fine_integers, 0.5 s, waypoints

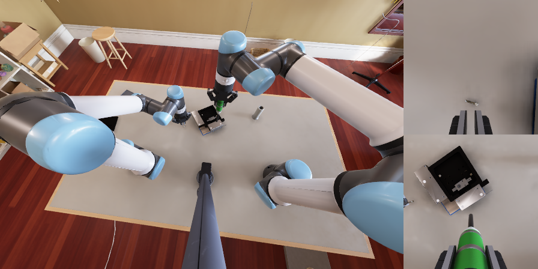R 318 -32 321, 2 0 -100, 0 -100 0, 31. L 333 188 65, 0 0 -100, 51 -86 0, 8. Camera -100 7 842, 42 5 -91, 12 -99 0
31806,-3187,32086,-31406,38,-350,3108,33270,18803,6486,30302,8259,-62,833

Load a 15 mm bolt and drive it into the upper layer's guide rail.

31804,-3193,32169,-31403,35,-340,26,33146,19238,5599,24835,19202,-98,917
